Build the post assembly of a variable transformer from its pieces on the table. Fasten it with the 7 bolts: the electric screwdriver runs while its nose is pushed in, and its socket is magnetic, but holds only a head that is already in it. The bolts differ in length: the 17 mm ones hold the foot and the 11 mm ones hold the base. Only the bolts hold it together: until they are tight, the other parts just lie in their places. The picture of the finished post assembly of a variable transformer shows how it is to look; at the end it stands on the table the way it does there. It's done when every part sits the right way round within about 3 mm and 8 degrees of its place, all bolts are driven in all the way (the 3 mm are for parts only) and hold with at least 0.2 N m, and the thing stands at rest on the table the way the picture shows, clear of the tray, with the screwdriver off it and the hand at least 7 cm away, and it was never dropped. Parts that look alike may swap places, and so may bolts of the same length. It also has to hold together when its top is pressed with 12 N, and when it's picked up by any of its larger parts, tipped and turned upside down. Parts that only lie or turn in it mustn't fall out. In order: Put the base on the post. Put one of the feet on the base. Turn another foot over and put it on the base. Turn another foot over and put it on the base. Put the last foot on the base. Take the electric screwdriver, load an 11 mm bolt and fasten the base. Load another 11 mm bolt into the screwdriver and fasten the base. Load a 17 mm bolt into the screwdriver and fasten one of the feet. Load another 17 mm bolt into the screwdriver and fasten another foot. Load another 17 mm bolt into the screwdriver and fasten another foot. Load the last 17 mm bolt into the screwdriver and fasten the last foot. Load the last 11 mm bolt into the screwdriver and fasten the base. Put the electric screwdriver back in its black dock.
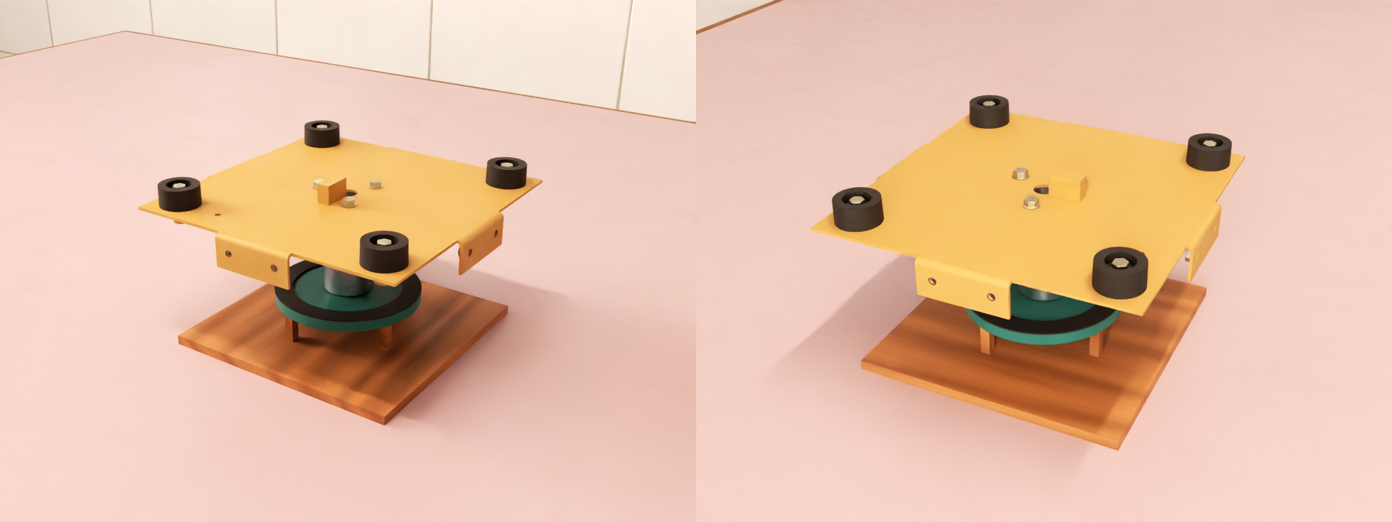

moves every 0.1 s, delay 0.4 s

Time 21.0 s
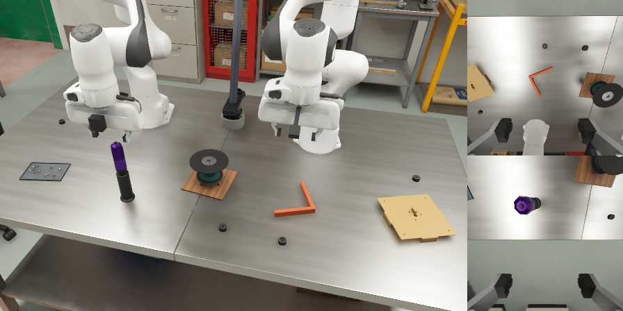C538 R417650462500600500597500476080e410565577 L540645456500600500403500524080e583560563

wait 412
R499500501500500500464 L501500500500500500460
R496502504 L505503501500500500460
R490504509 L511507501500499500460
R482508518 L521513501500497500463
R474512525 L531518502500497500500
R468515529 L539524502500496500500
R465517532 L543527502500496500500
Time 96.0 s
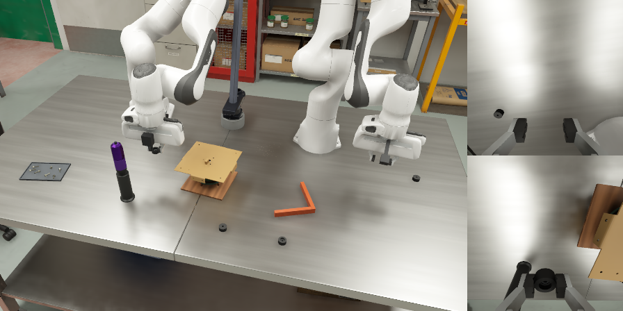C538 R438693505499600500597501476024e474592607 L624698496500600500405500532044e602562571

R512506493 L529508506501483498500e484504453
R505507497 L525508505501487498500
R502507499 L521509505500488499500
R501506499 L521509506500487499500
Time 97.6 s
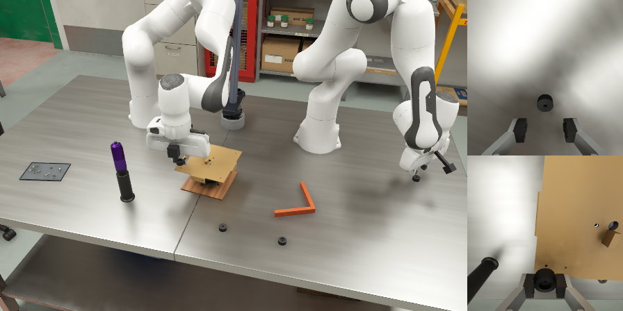C538 R457696495500600500597500476024e477597602 L661716507500600500414500449044e601572522

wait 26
R500501500 L500502500
R500502499 L500506499
R500503499 L501510499
R501504499 L501513499
R501505499 L501514500
R500505500 L500512499
R500504500 L500508500
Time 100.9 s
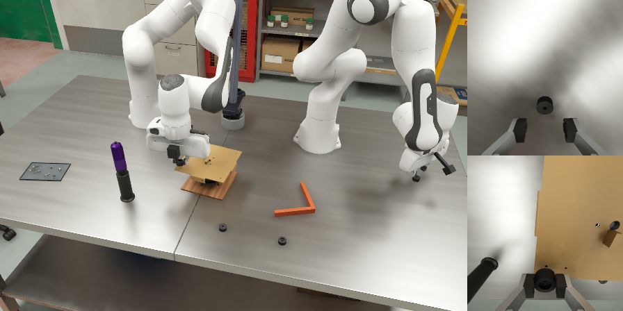C538 R457697494500600500597500476024e478597602 L661717507500600500414500449044e602573521

R500503500 L500504499
R500502500 L500501500500500500460
R500502500 L500500500500500500460
L500499500500500500460
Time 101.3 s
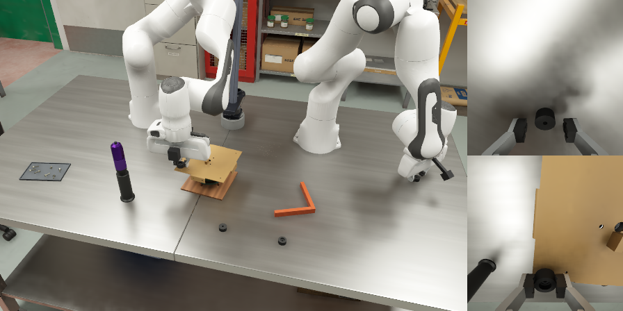C538 R457699494500600500597500476024e478598600 L662723506500600500414500449044e606577516

R500502500 L500500500500500500462
hold
R501502500 L500500500
hold
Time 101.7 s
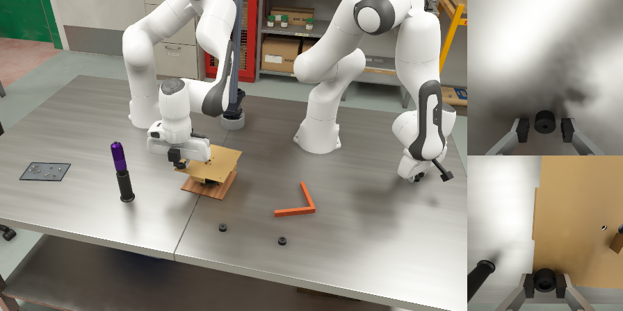C538 R457700494500600500597500476024e478598600 L662723506500600500414500449031e606578516

hold
R500501500500500500515
R500500500500500500514
hold
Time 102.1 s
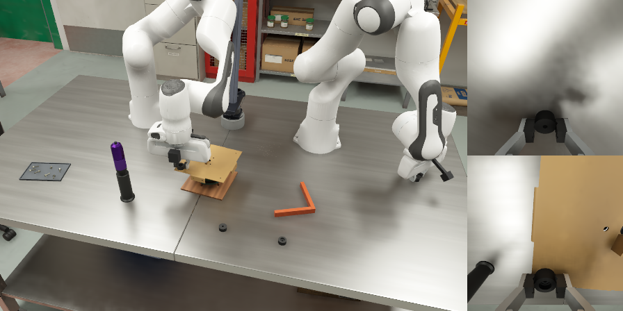C538 R457701494500600500597500476024e478599600 L662723506500600500414500449024e606578516

hold
hold
hold
hold
hold
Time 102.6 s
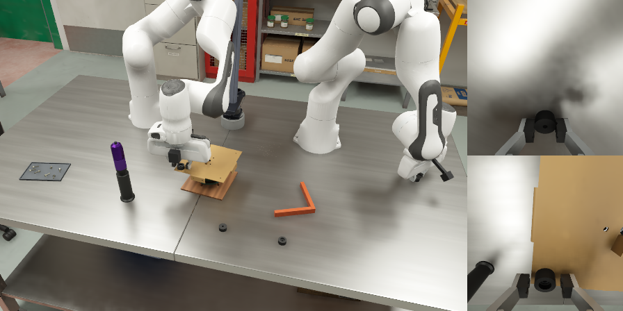C538 R457701494500600500597500476038e478599600 L662723506500600500414500449024e606578516

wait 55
R500497500e501502502 L500497500
R499491499 L501491500
R500484500499499497500 L501479500
R502478501498496492500 L500467500
R503478502497494488504 L494464497
R504483502495492485500e481475502 L485471493
R504488503494491483500 L480476490
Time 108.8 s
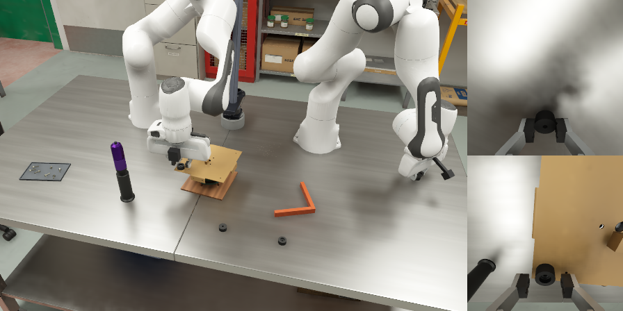C538 R457698494500600500597500476038e478599601 L662721506500600500414500449024e605576517

R504489503494492484500 L480480489
R503490503494493486500 L479487490
R504491503494494487500 L479491490
R504491503495495488500 L480491490e515498541
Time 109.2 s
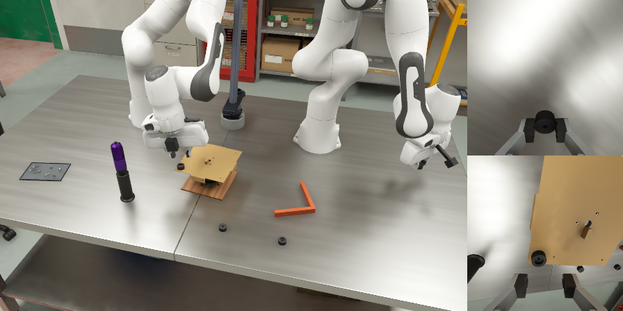C538 R458690495520598495597480487042e471589602 L658707504500600500414500449024e597567531

R503490503494494488500e483486499 L479488489
R505487505491492483500 L471484483
R506484506487490477500 L462479477
R506481506485490474500e464479492 L458477474
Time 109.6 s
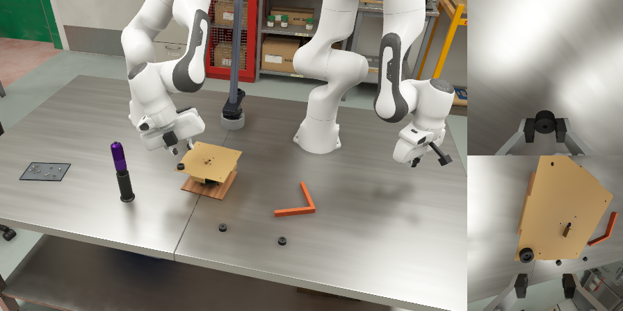C538 R460686496541591489591459500042e462579601 L649701499500600501414501449024e601562551

R507479507484490474500 L457478474
R507480506482492475500 L457479475
R507482505482493476500 L458480477
R507485504484495479500 L464483480
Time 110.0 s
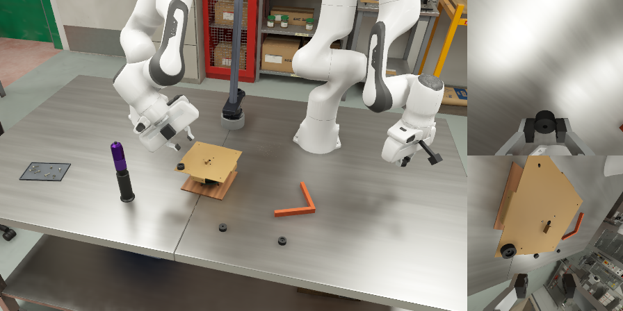C538 R462679498567573483575436520042e450571600 L635694491501600500414501449024e602562565

R505489502487497483500 L470487483
R505492502489497485500e459495476 L473488485
R506490502488498484500e480500479 L470487486
R508489501487499483500 L466486486
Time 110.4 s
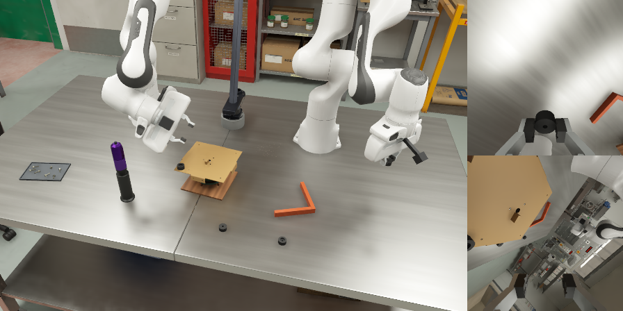C538 R466671501591535477542424549042e433564593 L616684480501600500414501449024e601562572

R508493502489499486500 L463485486
R509496500494499492500 L458485487
R511497499 L453485489
L451485492
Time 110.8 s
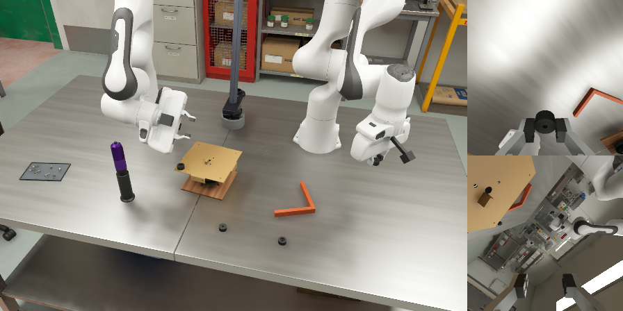C538 R469667502596512476525426563042e423563585 L605680475500600500414500449024e600562572

L449486493
R500501500 L448489497e498499493
L447491500
L447493505
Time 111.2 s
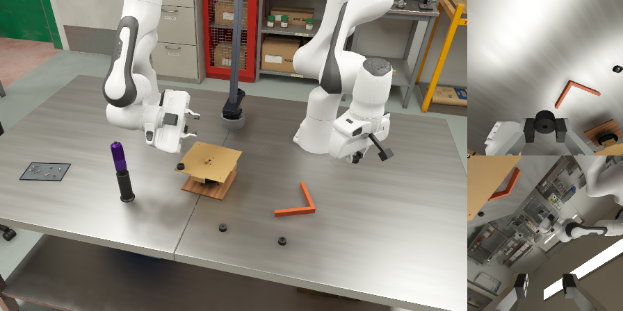C538 R473665502597500477517429569042e431566582 L586673470501600500414501449024e599562571

L447495509
L448497510500500502500
L450498511501500506500
L454499513504501517500
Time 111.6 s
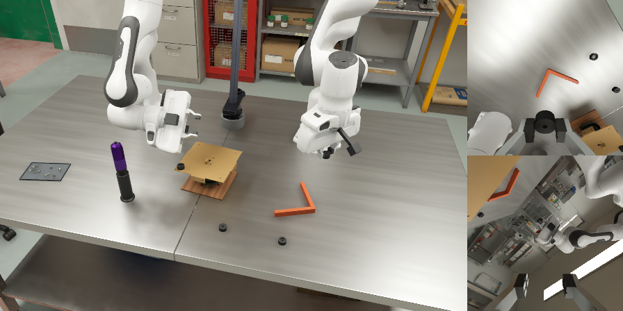C538 R473665502597500476517429569042e432566582 L563668469501600500414501449024e597561569

L458498515507501527500
L460498517508500532500e520503490
L460499518508499532500
L460500519509500532500
